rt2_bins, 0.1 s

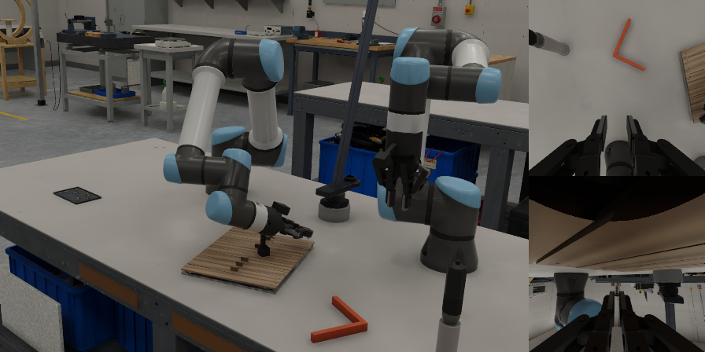R 294 102 66, -87 31 -39, -34 -94 2, 6. L 399 432 271, 1 1 -100, 0 -100 -1, 28. Camera 1555 1043 698, -72 -62 -29, -66 75 3

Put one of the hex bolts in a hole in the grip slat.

0 128 128 126 128 128 128 255 128 128 128 128 128 128 172
